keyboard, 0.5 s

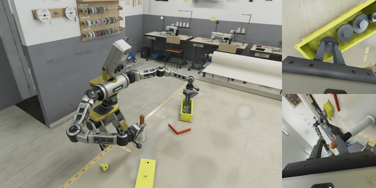R 22 778 967, 57 21 79, -40 92 4, 40. L 447 887 1496, -6 97 -22, -82 -17 -54, 24. Base. Camera 982, 0 48 88, 100 -1 0

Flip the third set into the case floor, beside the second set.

L> a1 f4 s1 x24
